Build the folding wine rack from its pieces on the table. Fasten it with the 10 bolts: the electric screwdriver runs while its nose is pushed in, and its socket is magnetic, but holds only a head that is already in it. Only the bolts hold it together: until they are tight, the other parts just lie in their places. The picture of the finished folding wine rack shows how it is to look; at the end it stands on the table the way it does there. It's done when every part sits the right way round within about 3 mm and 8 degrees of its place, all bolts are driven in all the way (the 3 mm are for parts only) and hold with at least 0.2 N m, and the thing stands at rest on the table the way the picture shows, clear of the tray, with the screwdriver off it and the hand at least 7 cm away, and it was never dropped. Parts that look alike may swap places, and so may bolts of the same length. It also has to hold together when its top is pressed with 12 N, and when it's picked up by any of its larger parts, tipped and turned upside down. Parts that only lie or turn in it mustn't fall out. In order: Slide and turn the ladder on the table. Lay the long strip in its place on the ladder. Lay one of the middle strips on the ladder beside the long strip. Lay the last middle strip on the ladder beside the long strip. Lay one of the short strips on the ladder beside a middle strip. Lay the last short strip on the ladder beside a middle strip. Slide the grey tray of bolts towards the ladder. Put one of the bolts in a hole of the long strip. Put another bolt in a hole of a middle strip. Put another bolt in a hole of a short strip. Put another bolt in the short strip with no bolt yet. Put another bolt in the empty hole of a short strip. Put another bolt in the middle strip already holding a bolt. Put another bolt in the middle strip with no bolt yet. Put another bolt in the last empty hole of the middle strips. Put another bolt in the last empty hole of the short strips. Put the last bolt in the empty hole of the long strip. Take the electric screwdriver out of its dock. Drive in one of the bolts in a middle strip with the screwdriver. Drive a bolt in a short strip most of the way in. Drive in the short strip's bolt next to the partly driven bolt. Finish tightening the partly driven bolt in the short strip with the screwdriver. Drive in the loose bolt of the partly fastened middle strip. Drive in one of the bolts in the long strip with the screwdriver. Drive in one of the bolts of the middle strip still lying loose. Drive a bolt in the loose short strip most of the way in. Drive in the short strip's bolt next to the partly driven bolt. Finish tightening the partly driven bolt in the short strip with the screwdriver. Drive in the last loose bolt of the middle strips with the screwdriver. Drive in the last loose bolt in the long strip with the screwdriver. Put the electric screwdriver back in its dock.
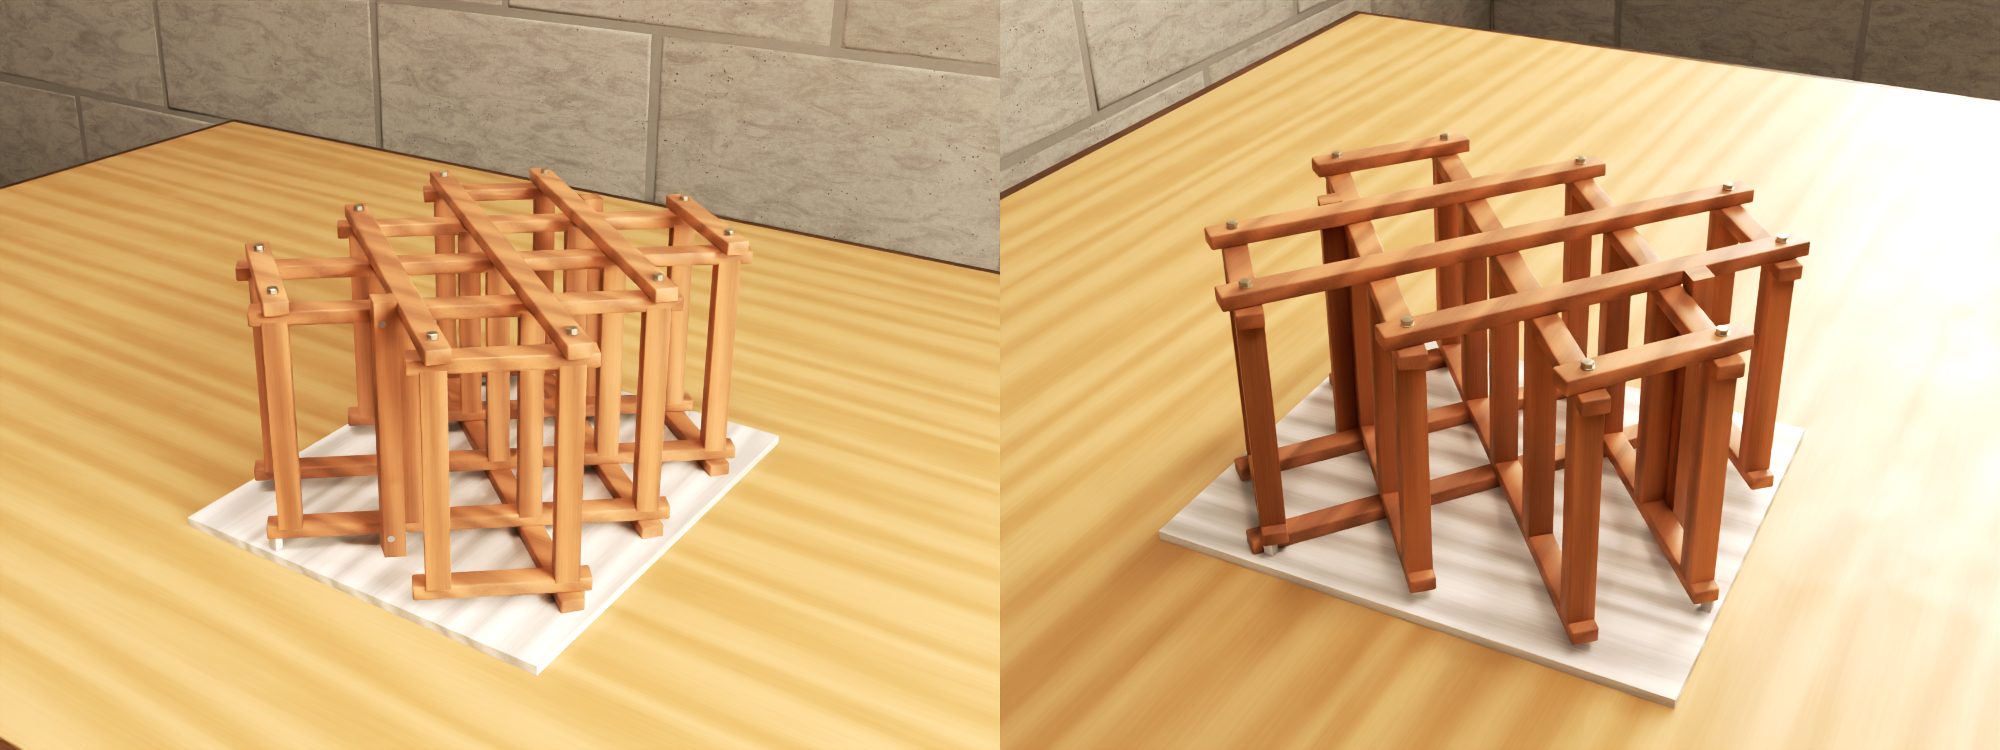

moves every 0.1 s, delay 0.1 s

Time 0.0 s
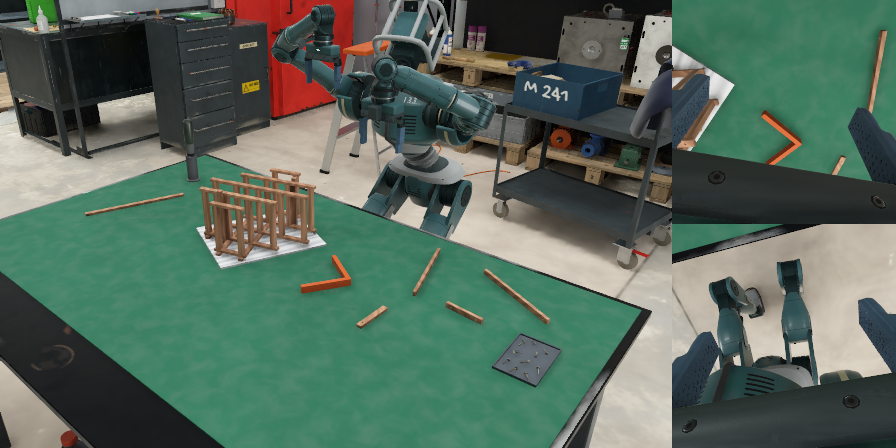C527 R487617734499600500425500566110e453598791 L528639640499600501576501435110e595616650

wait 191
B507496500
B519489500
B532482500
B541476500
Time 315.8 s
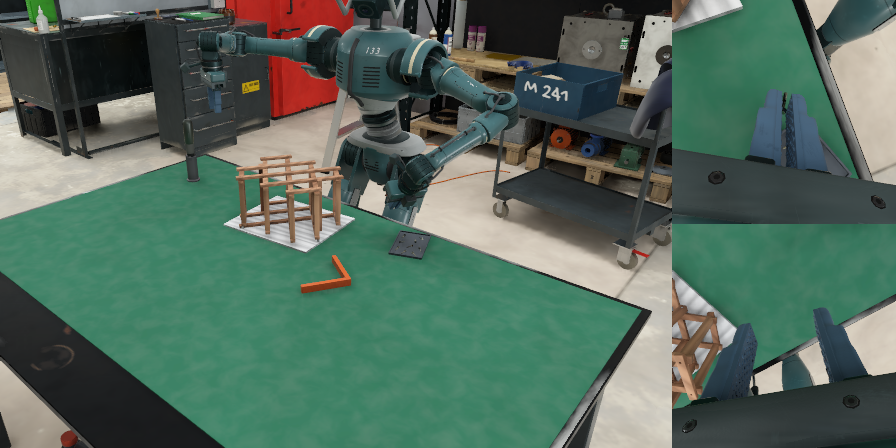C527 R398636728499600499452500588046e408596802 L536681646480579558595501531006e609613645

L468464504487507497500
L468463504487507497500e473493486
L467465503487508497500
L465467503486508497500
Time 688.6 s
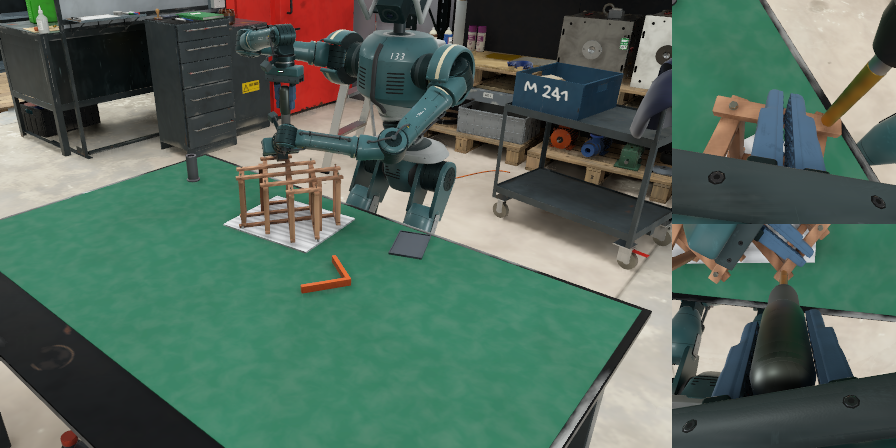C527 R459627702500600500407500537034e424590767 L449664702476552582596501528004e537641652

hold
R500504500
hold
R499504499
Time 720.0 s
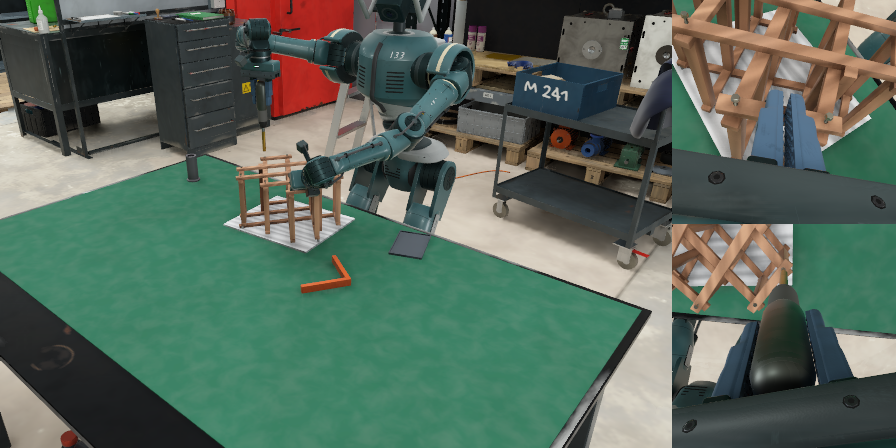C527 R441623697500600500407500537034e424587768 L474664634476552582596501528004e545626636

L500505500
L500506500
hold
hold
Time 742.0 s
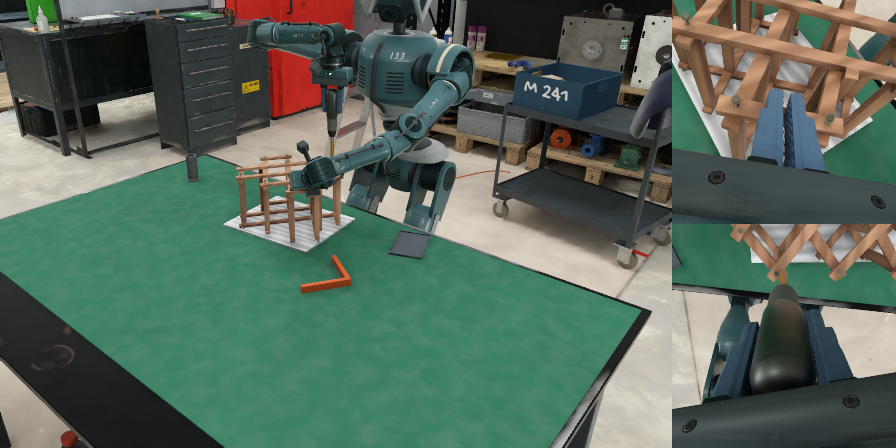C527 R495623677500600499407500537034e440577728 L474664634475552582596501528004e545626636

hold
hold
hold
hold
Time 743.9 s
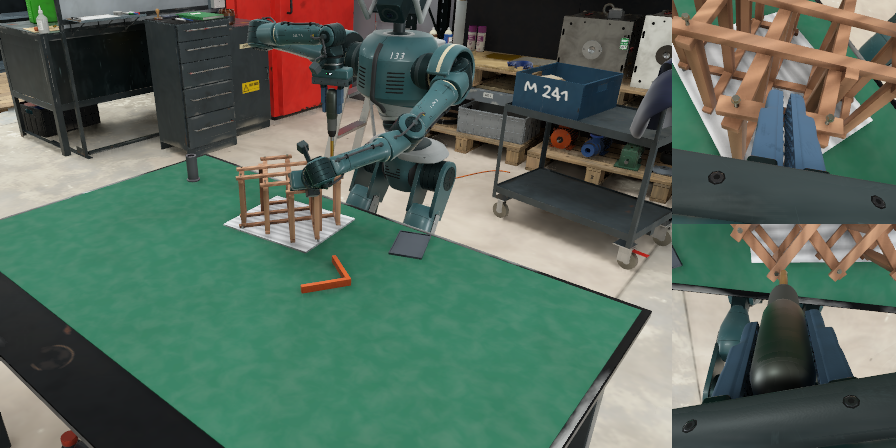C527 R495623677500600499407500537034e440577728 L474664634475552582596501528004e545626636

hold
hold
hold
hold
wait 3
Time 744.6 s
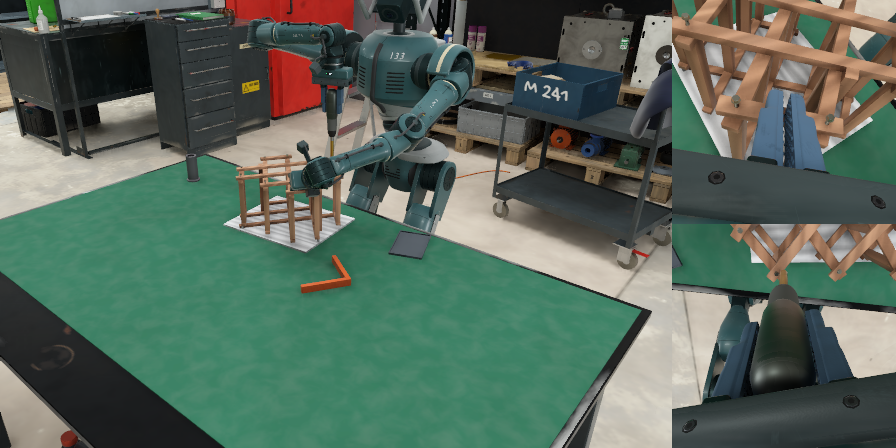C527 R495623677500600499407500537034e440577728 L474664634475552582596501528004e545626636

hold
hold
hold
hold
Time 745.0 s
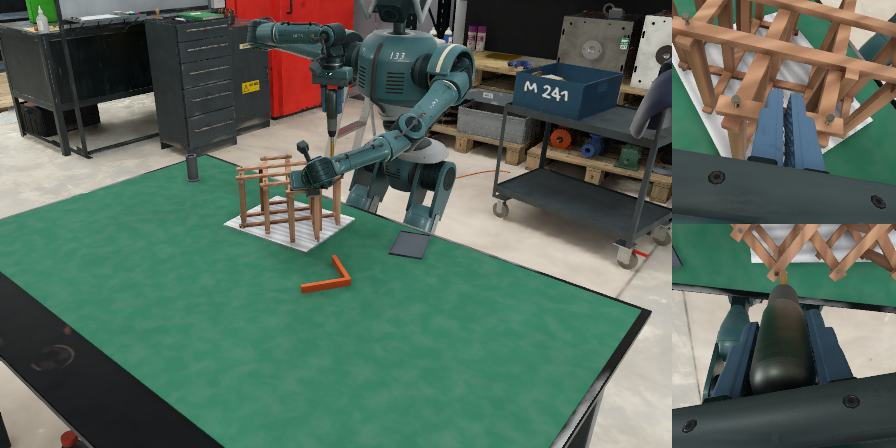C527 R495623677500600499407500537034e440577728 L474664634475552582596501528004e545626636

hold
hold
hold
hold
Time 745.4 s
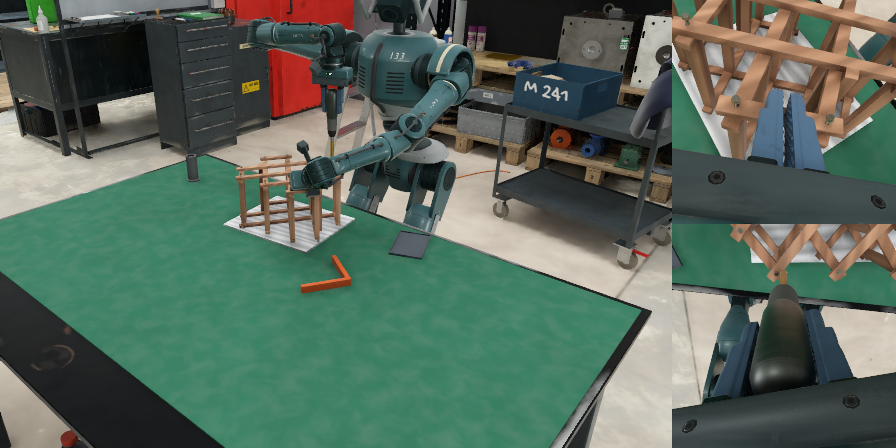C527 R495623677500600499407500537034e440577728 L474664634475552582596501528004e545626636

hold
R500500499
R502500499
R504501498
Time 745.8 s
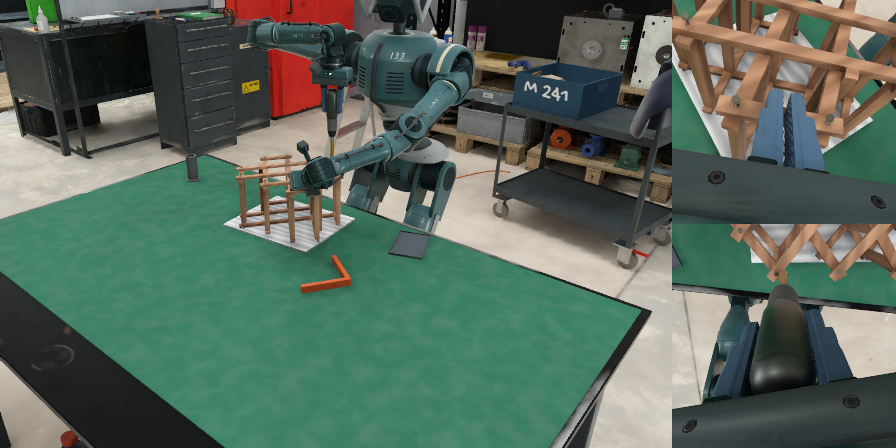C527 R495623677500600499407500537034e440577728 L474664634475552582596501528004e545626636

R504502498
R504502498
R503502498
R502503498
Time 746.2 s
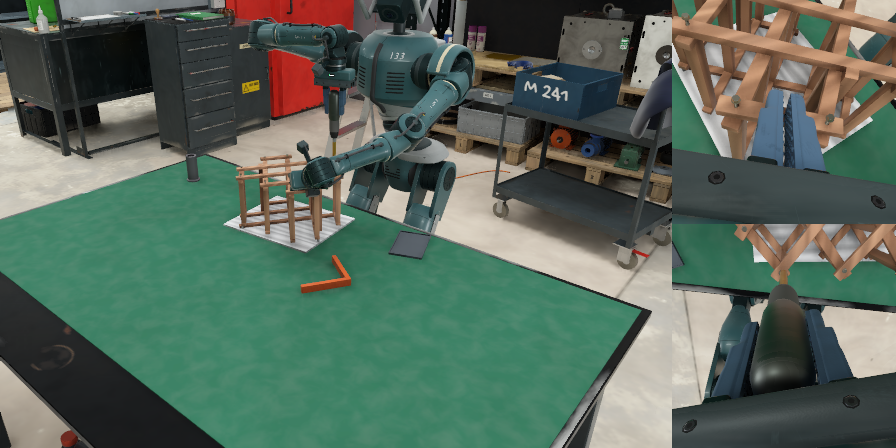C527 R497624676500600499407500537034e441577726 L474664634475552582596501528004e545626636

R501503499
R500502500
R500502500
R500502499
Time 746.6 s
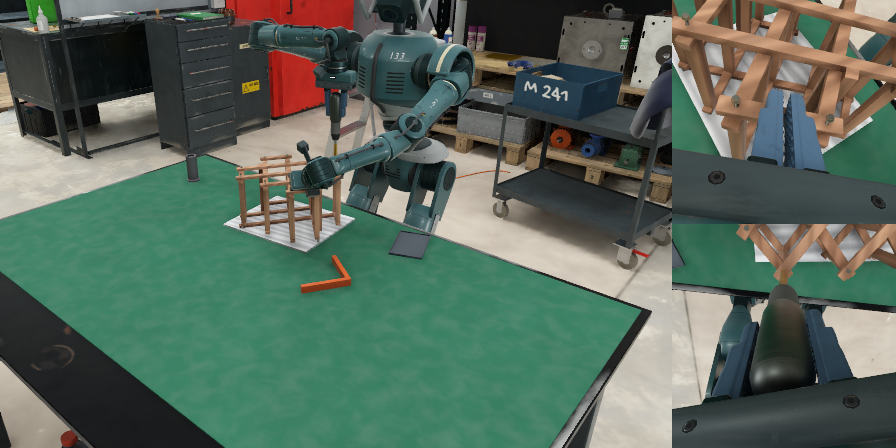C527 R498626676500600500407500537034e441578726 L474664634475552582596501528004e545626636

R500502499
R499502499
R499503499
hold
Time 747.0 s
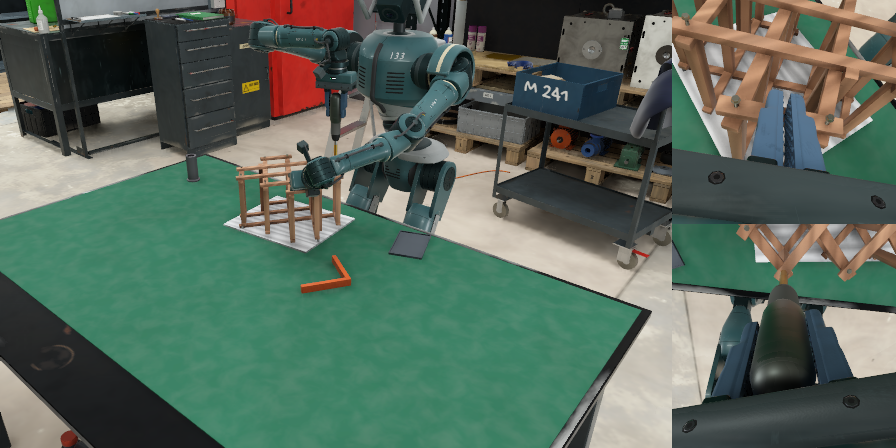C527 R498626676500600500407501537034e441578726 L474664634475552582596501528004e545626636

R499504499
hold
R499504500
R500504500
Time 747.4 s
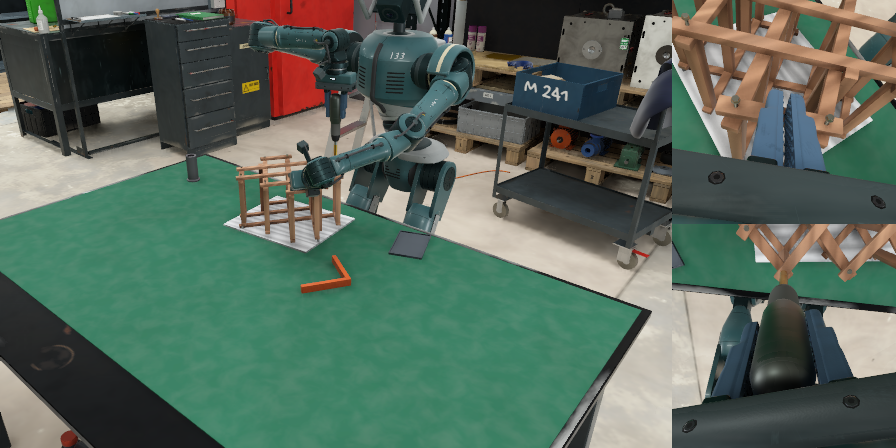C527 R498627676500600499407501537034e441579726 L474664634475552582596501528004e545626636

hold
R499504499
hold
hold
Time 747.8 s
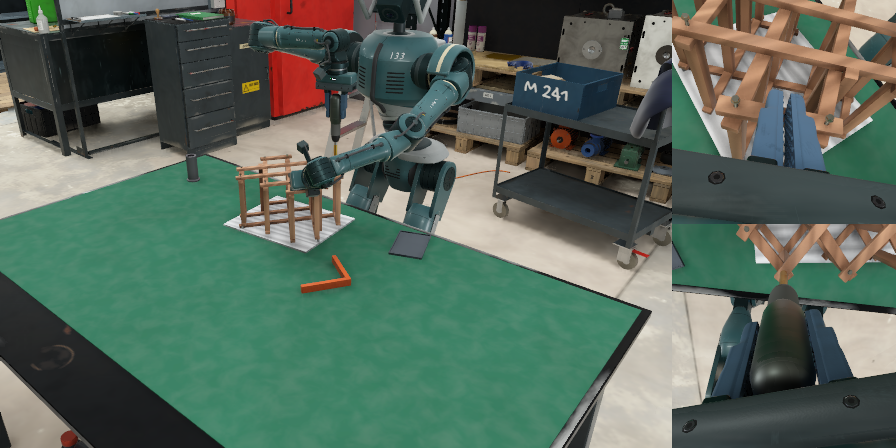C527 R498627676500600499407501537034e441579726 L474664634475552582596501528004e545627636

hold
hold
R499504500
hold
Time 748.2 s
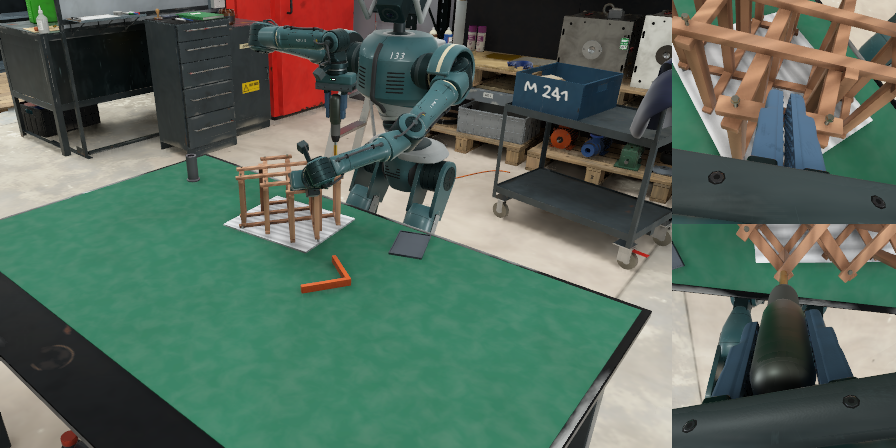C527 R498627676500600499407501537034e441579726 L474664634475552582596501528004e545627636

hold
hold
hold
hold
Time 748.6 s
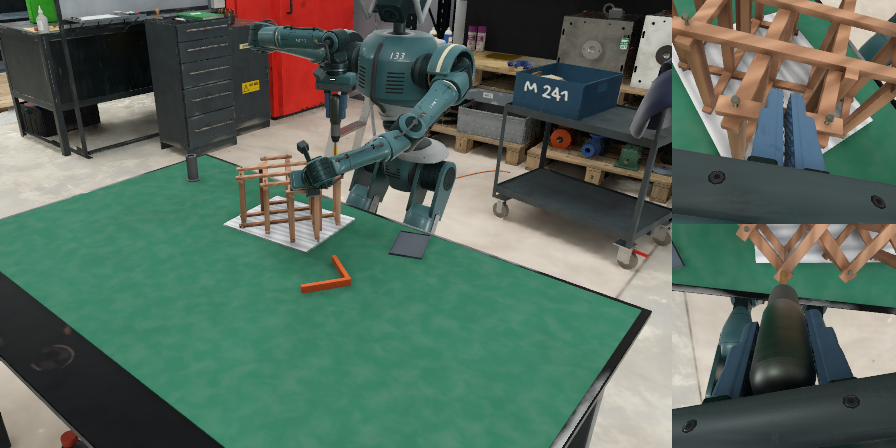C527 R498627676500600499407501537034e441579726 L474664634475552582596501528004e545627636

hold
R499504500
hold
R500504500
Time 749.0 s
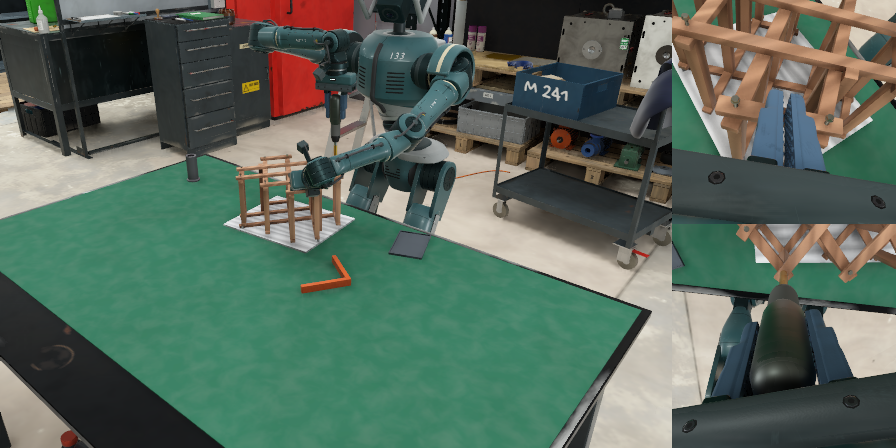C527 R498627676500600499407501537034e441579726 L474664634475552582596501528004e545627636

hold
R499504499
R499504499
R499505500
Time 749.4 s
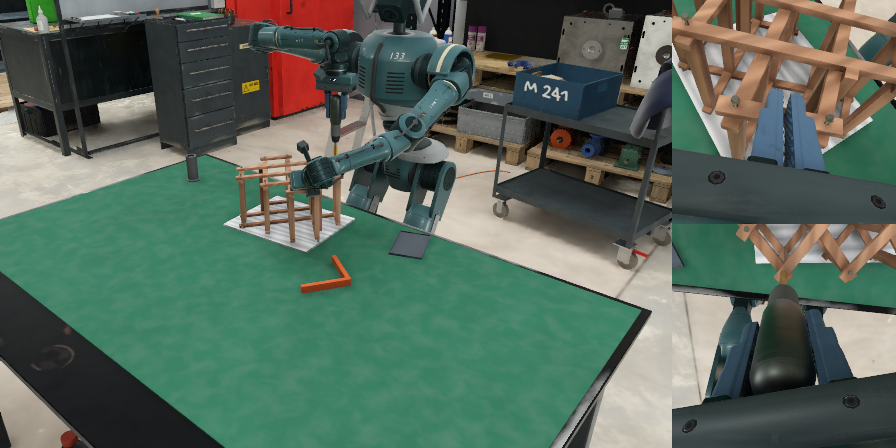C527 R498627676500600499407501537034e441579726 L474664634475552582596501528004e545627636

hold
hold
hold
hold
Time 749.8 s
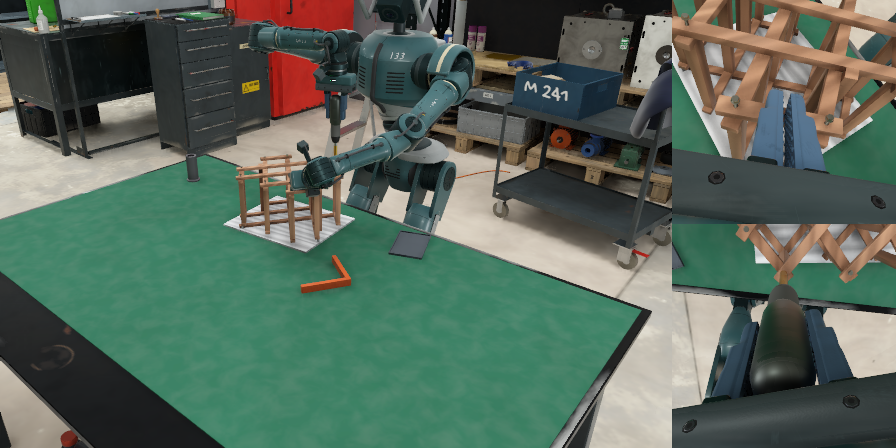C527 R498628676500600499407501537034e441579726 L474664634475552582596501528004e545627636

hold
hold
hold
hold
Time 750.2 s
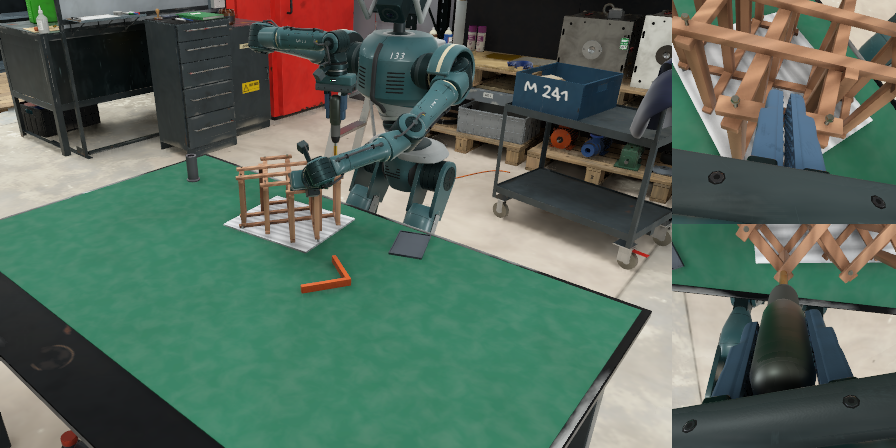C527 R498628676500600499407501537034e441579726 L474664634475552582596501528004e545627636

R500505500
hold
hold
hold
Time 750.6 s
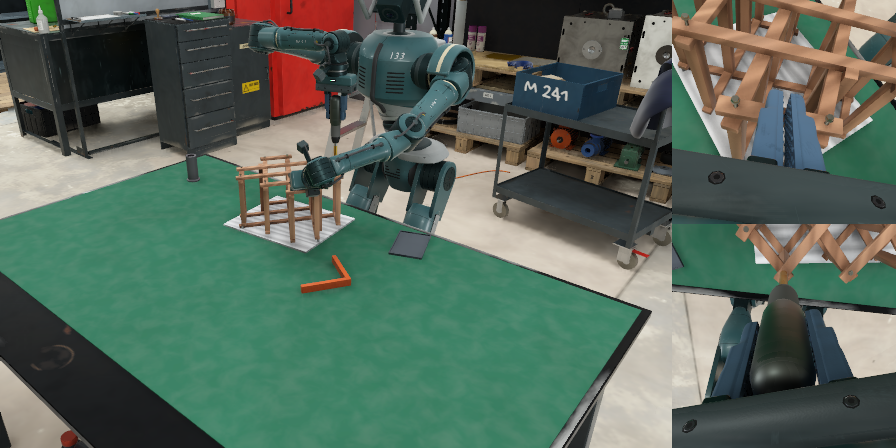C527 R498628676500600499407500537034e441579726 L474664634475552582596501528004e545627636

hold
hold
hold
R499505499
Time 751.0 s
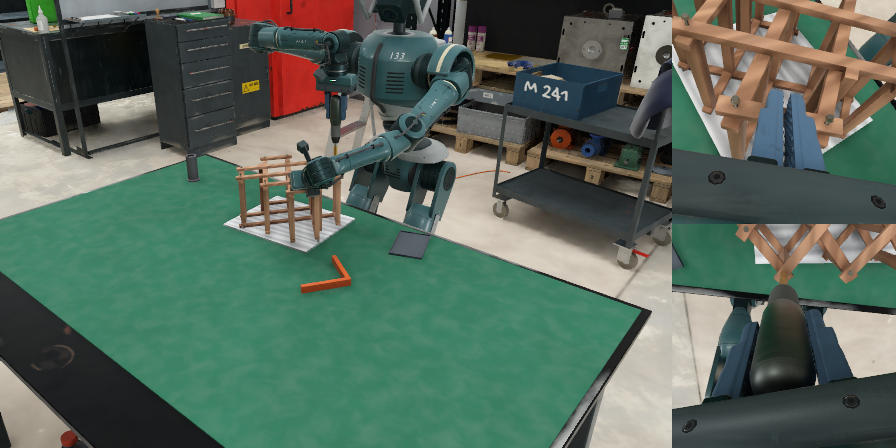C527 R498628676500600499407500537034e441579726 L474664634475552582596501528004e545627636

hold
hold
hold
hold
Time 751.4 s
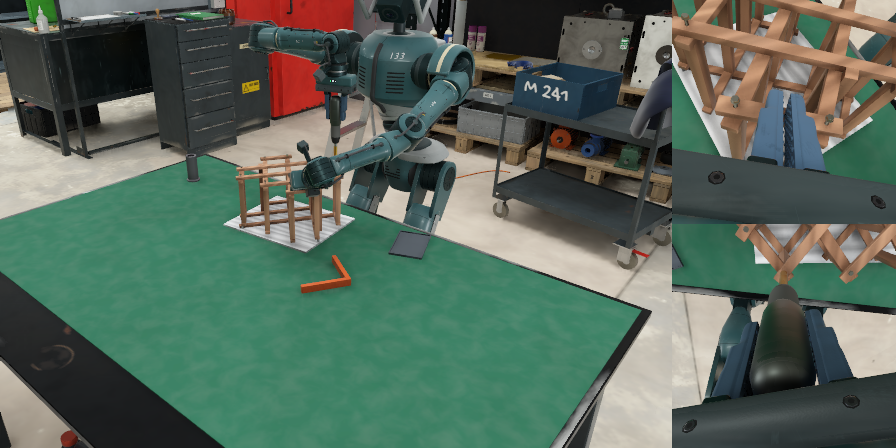C527 R498628676500600499407501537034e441579725 L474664634475552582596501528004e545627636

hold
hold
R499505500
hold
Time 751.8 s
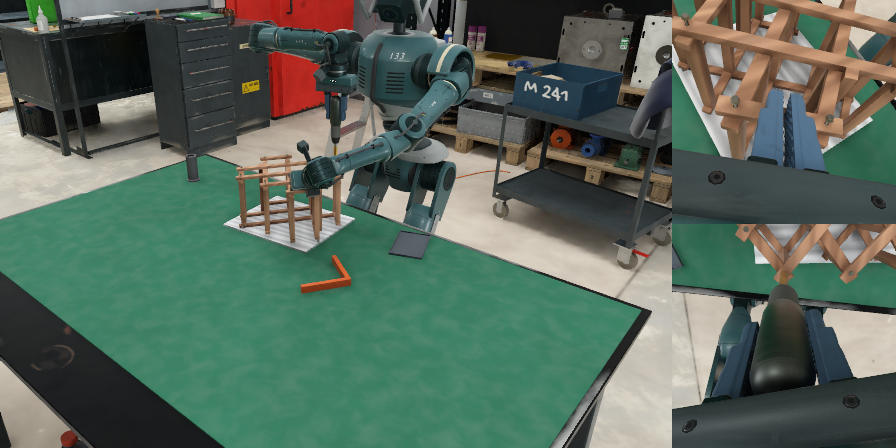C527 R498628676500600499407500537034e441579725 L474664634475552582596501528004e545627636

hold
hold
hold
hold
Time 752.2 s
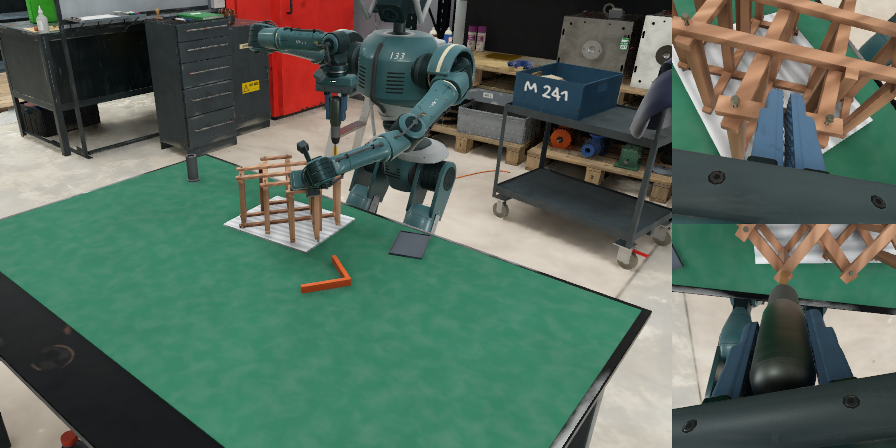C527 R498628676500600499407500537034e441579725 L474664634475552582596501528004e545627636

R499505500
hold
hold
hold
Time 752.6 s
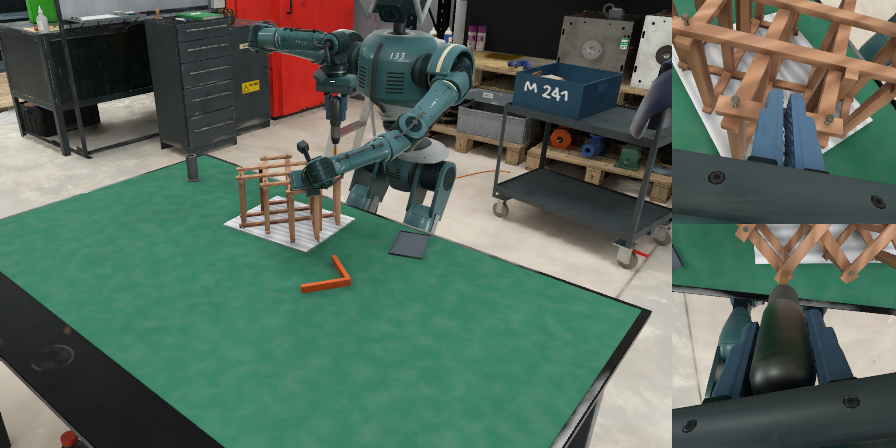C527 R498629676500600499407501537034e440580726 L474664634475552582596501528004e545627636

R499505499
R499505499
hold
hold
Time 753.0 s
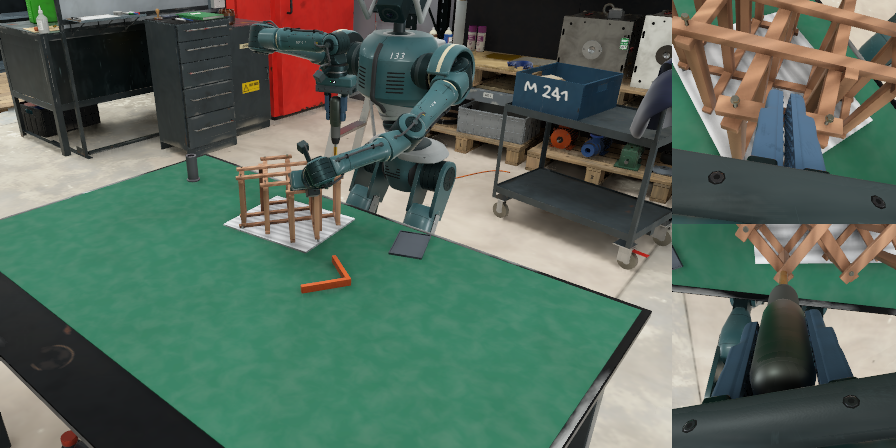C527 R498629676500600499407501537034e441580725 L474664634475552582596501528004e545627636

hold
hold
hold
hold
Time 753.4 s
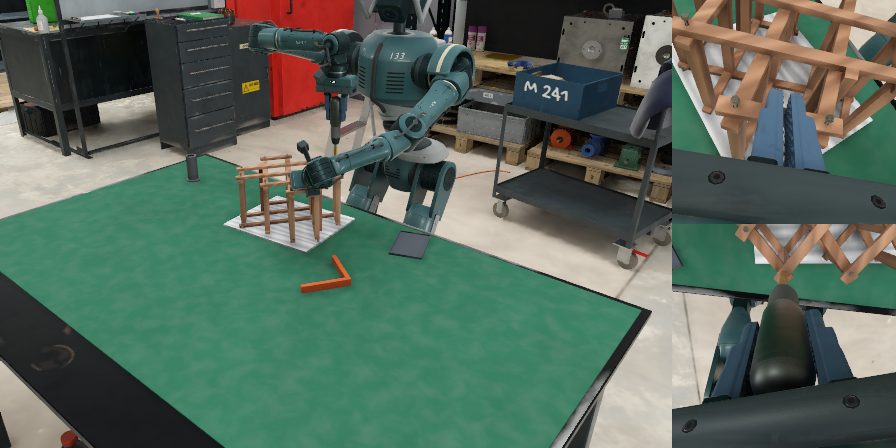C527 R498629676500600499407500536034e440580725 L474664634475552582596501528004e545627636

hold
hold
hold
hold
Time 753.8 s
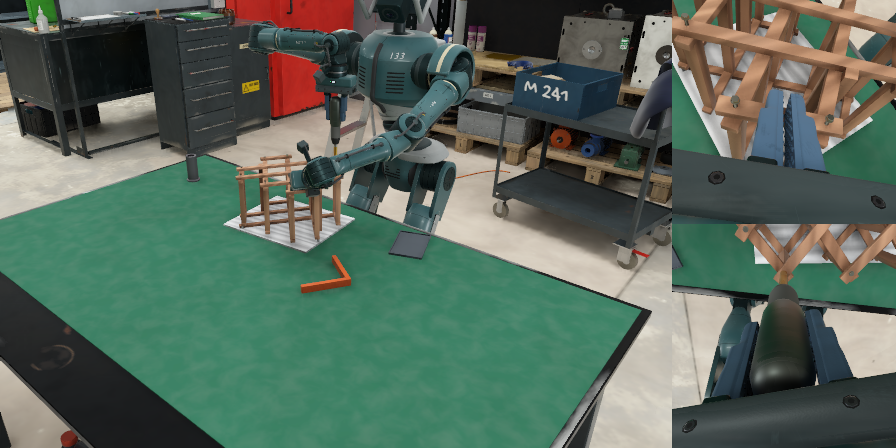C527 R498629676500600499407500537034e441580725 L474664634475552582596501528004e545627636

hold
R499498500
R500485500
R500481496
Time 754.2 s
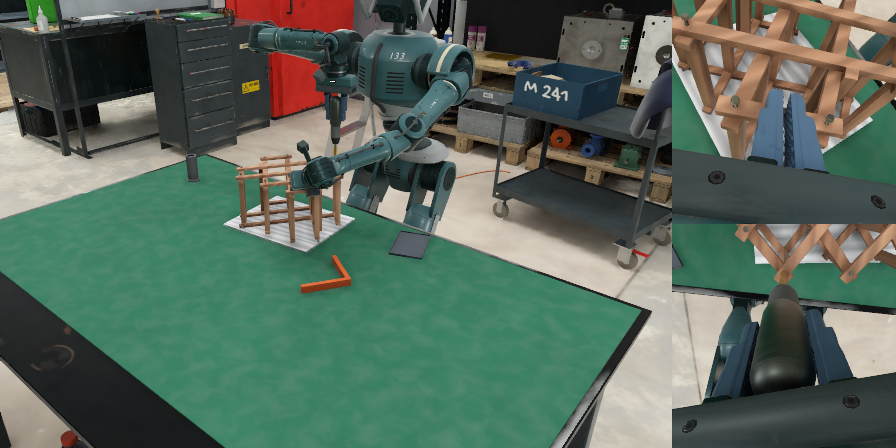C527 R498628676500600499407501537034e441579725 L474664634475552582596501528004e545627636

R499487487
R498496477
R498500469e513499484
R498500468
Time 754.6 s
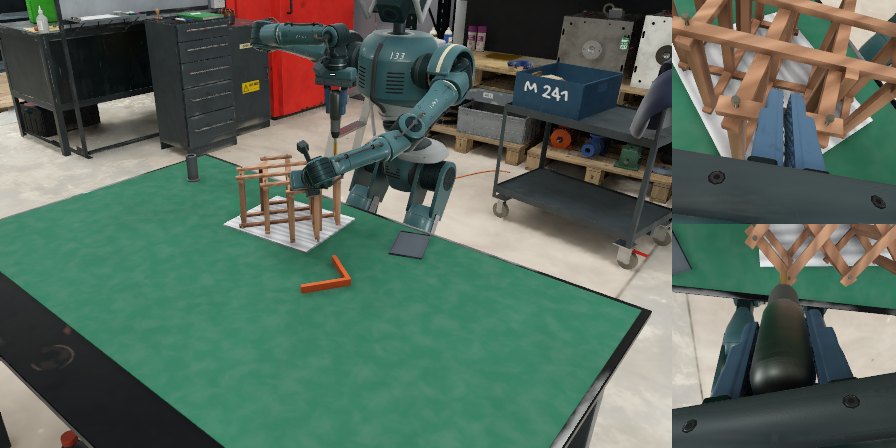C527 R498623669500600500407500537034e445577721 L474664634475552582596501528004e545626636

R498499473
R498500482
R499500491
hold
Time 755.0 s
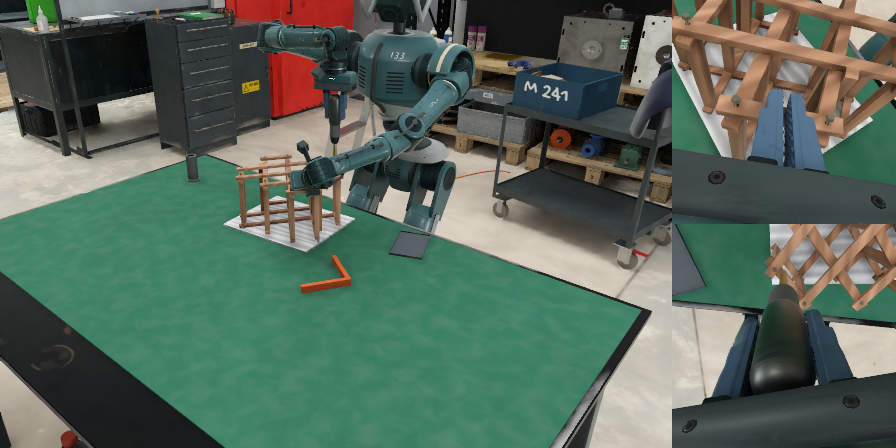C527 R497623659500600500407500537034e449578717 L474664634475552582596501528004e545626636

hold
hold
hold
hold
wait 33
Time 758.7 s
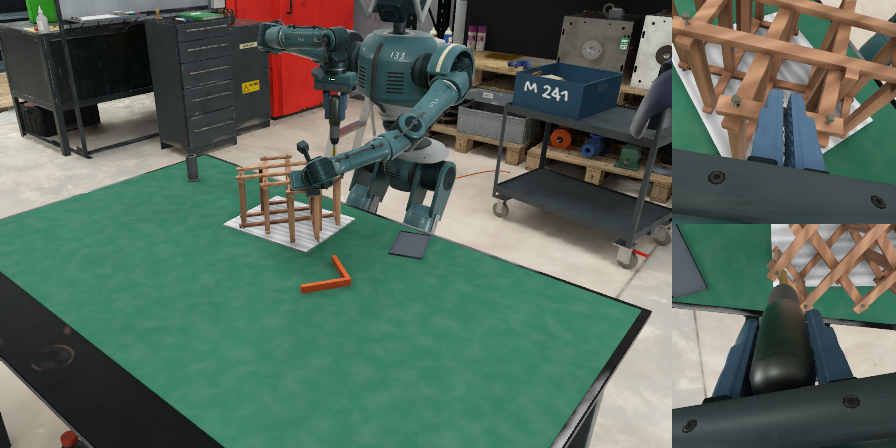C527 R497623659500600499407500537034e449578717 L474664634475552582596501528004e545626636

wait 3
R502500499
R503501498
R504502498
R504503498
R503503498
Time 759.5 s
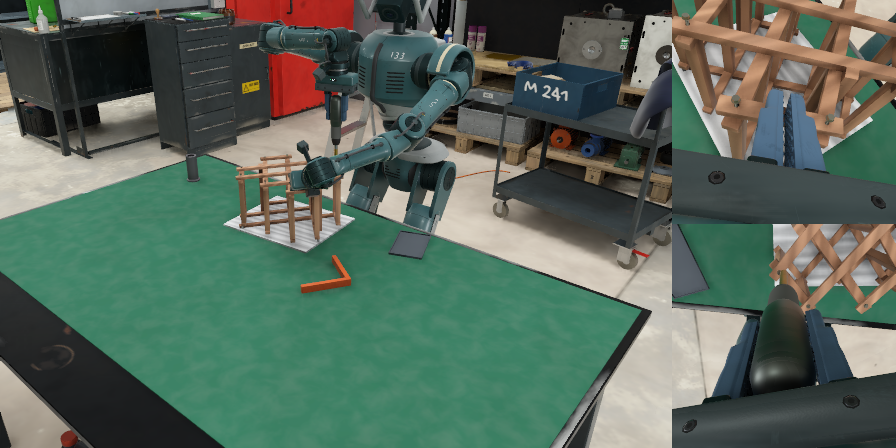C527 R499624658500600499407500537034e450578715 L474664634475552582596501528004e545626636

R502503499
R501503499
R500503499
R499502500
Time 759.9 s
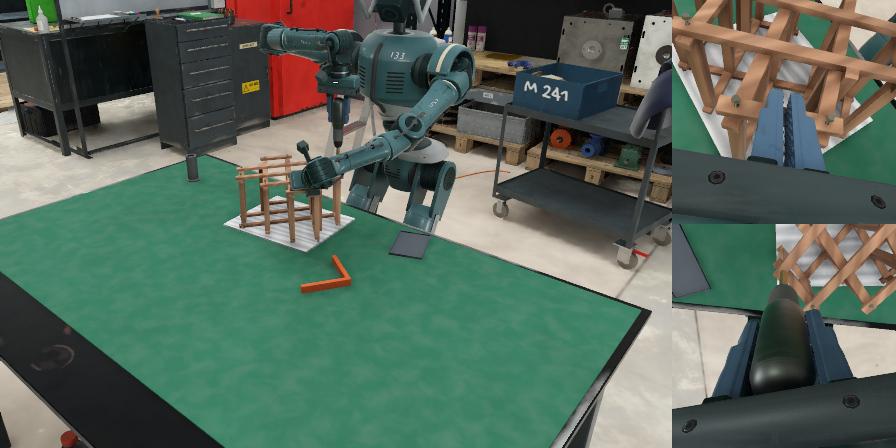C527 R500625658500600499407500537034e450579715 L474664634475552582596501528004e545626636

R500502500
hold
R500501499
R500502499
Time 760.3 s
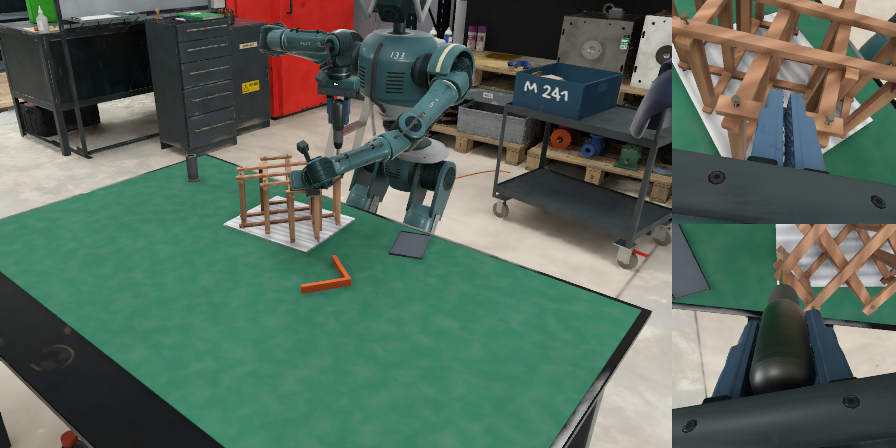C527 R500626658500600499407500537034e450579715 L474664634475552582596501528004e545626636

R500503499
R500504499
hold
R500504499
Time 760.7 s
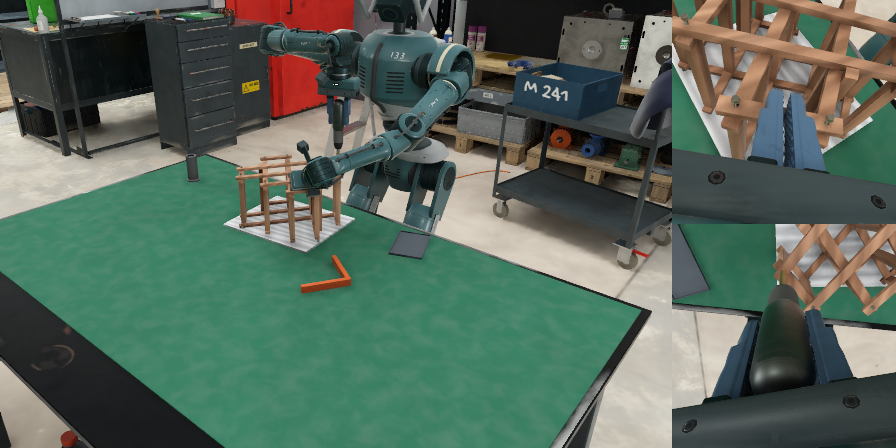C527 R500626658500600500407500537034e450579715 L474664634475552582596501528004e545626636

hold
hold
hold
R499504500
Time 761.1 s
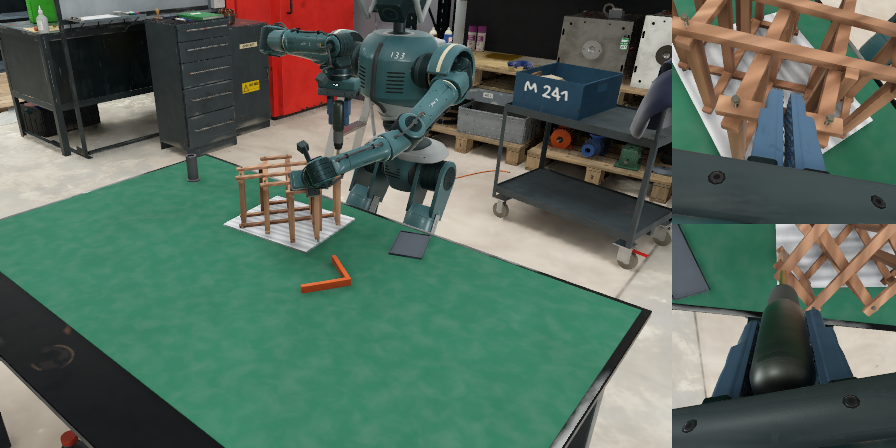C527 R500627658500600499407500537034e450579715 L474664634475552582596501528004e545626636

hold
hold
hold
hold
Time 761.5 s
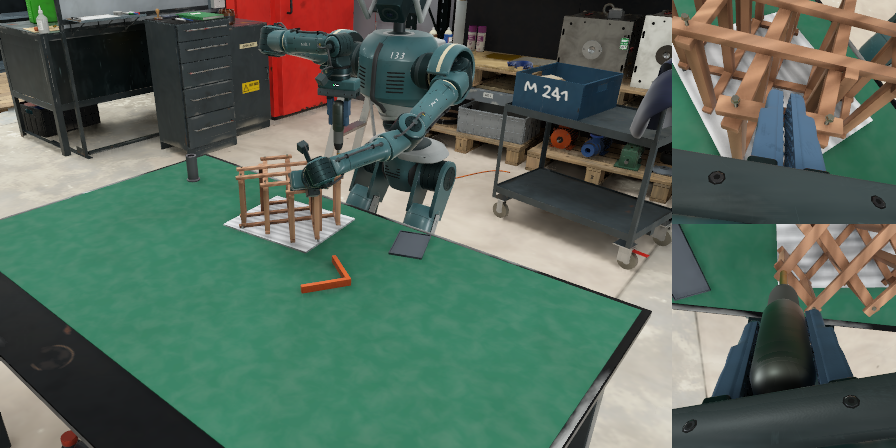C527 R500627658500600499407501537034e450580715 L474664634475552582596501528004e545626636

hold
R499504500
hold
hold
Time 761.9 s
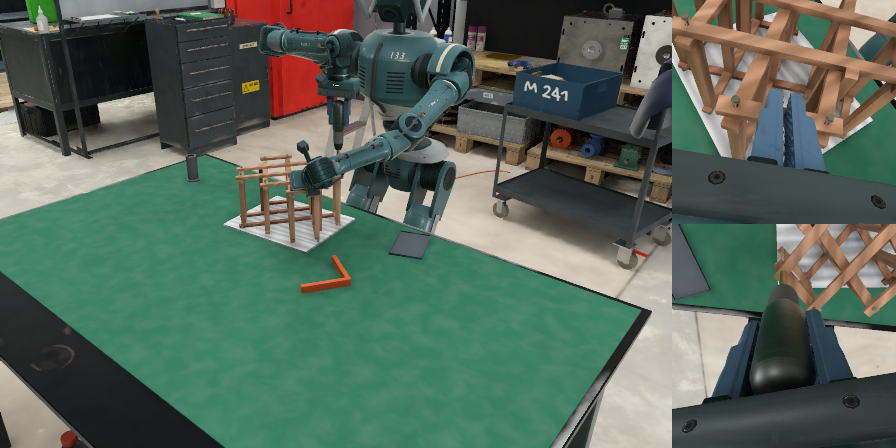C527 R500627658500600499407501537034e450580715 L474664634475552582596501528004e545626636

hold
hold
R499504499
hold
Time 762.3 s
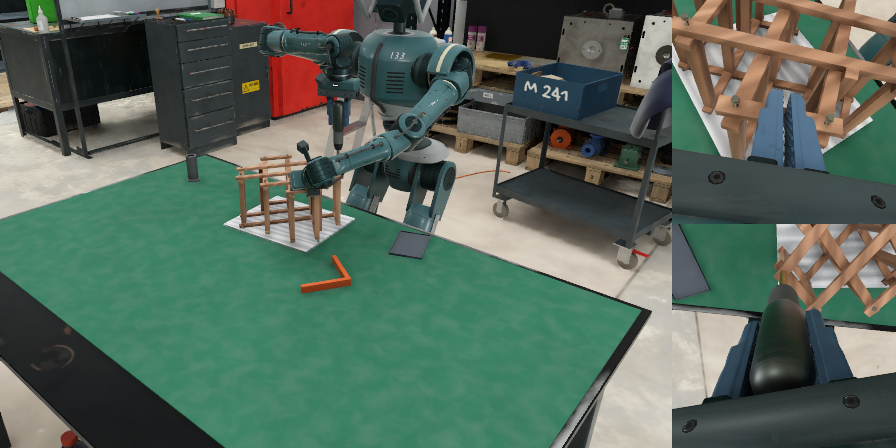C527 R500627658500600499407501537034e450580715 L474664634475552582596501528004e545626636

hold
R500504500
hold
R499504500
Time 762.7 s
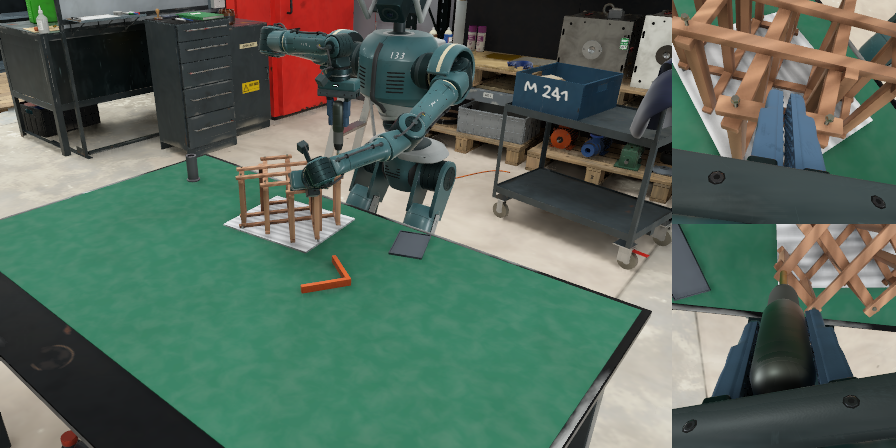C527 R500627658500600499407501537034e450580715 L474664634475552582596501528004e545626636

hold
hold
hold
R500504499
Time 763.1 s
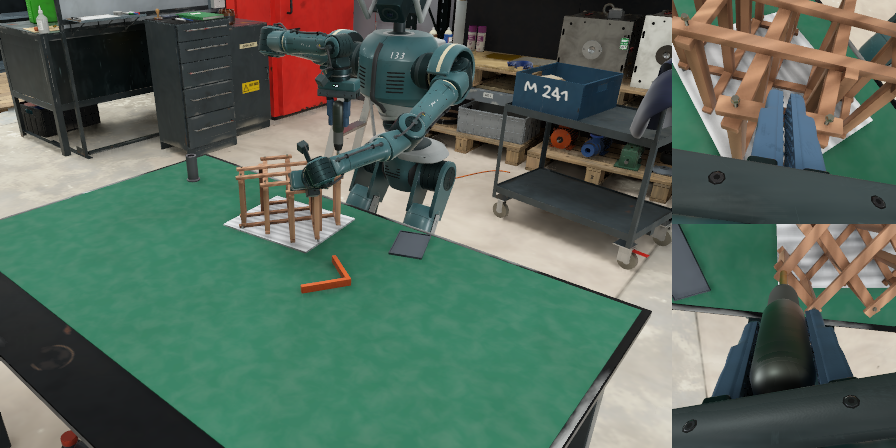C527 R500627658500600499407501537034e450580715 L474664634475552582596501528004e545626636

hold
hold
R499504500
hold
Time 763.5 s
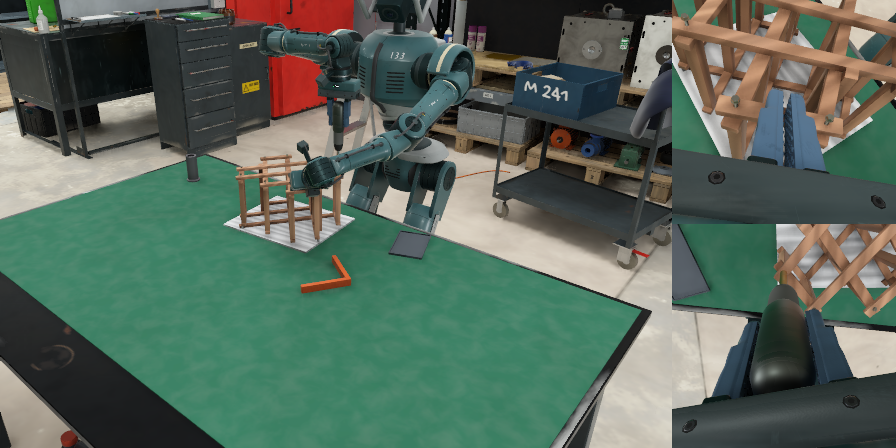C527 R500628658500600499407500537034e450580715 L474664634475552582596501528004e545626636

hold
R499505499
hold
hold
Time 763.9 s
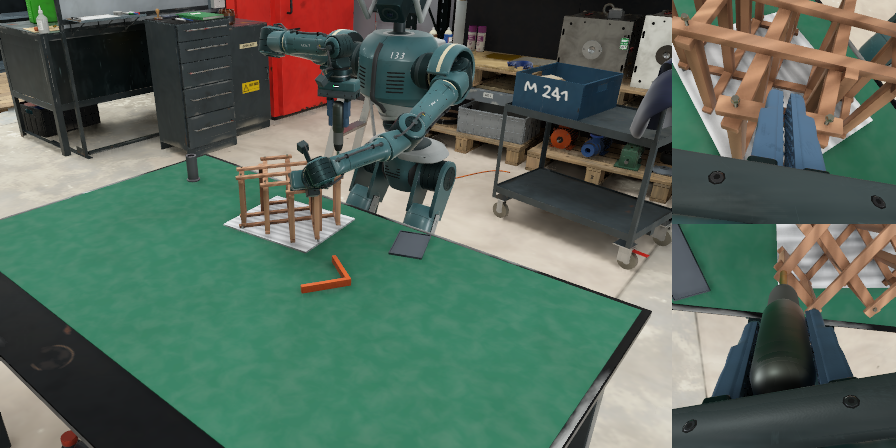C527 R500628658500600499407501537034e450580715 L474664634475552582596501528004e545626636

R500504500
hold
hold
hold
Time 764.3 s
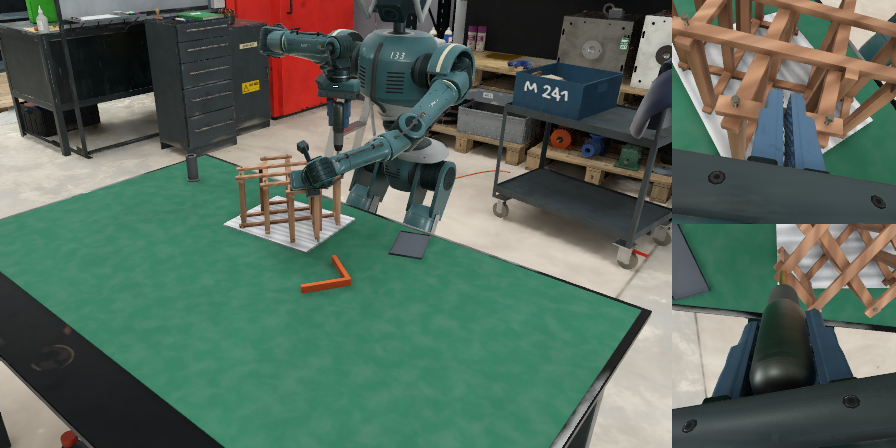C527 R500628658500600499407500537034e450580715 L474664634475552582596501528004e545626636

R499504500
hold
hold
R499505499
